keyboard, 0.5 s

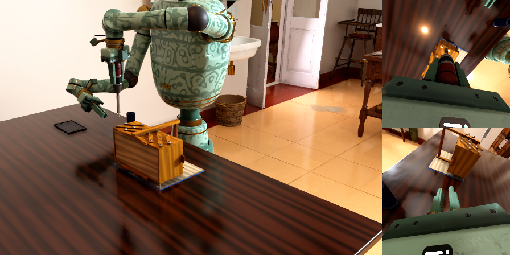R -374 630 1791, 68 41 -61, -42 -47 -78, 14. L -272 417 1586, 0 100 1, 51 -1 86, 35. Base. Camera 757, 0 36 93, 100 -1 0

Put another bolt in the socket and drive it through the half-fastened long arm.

R> a68 f31 w62 k7 q13 j26 L> f9 s17 x10
